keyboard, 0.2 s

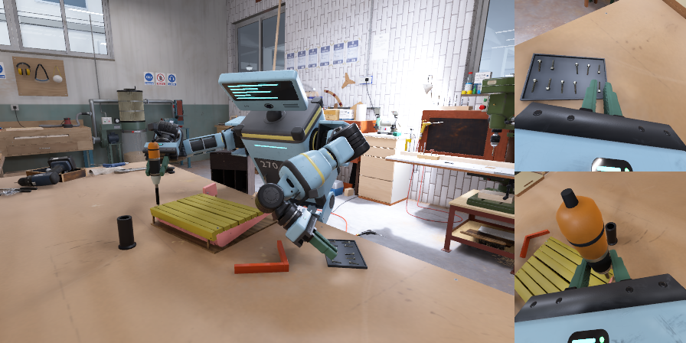R -338 209 943, 1 57 -82, -100 -1 -1, 35. L 187 362 681, 76 60 -25, -31 0 -95, 13. Base. Camera 1153, 0 22 98, 100 0 0

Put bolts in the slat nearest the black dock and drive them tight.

R> f2 x35
